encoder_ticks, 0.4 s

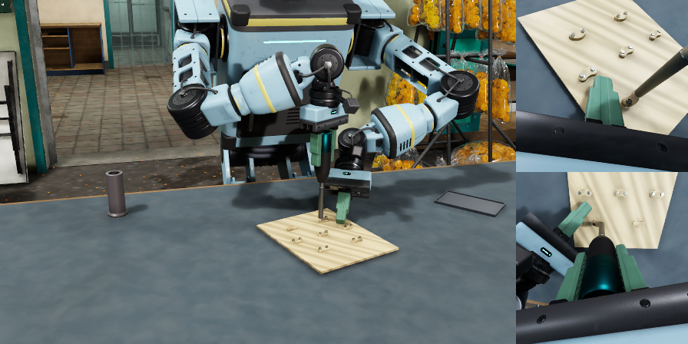R joints 90 12 -60 96 65 -114 41, 481 -34 161, -1 0 -100, 50 -86 0, 35. L joints 93 27 -110 112 -1 -58 -89, 499 9 22, 71 -40 -58, -50 -87 0, 0. Torso joints 413. Base. Camera 1534 -445 513, -92 23 -32, 24 97 0
3075,2185,1365,3136,2793,749,2518,35,3109,2360,798,3317,2035,1390,1035,0,413,0,0,2048

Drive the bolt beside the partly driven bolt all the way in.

3071,2187,1362,3135,2788,754,2516,25,3108,2357,795,3310,2043,1395,1033,0,412,0,0,2048
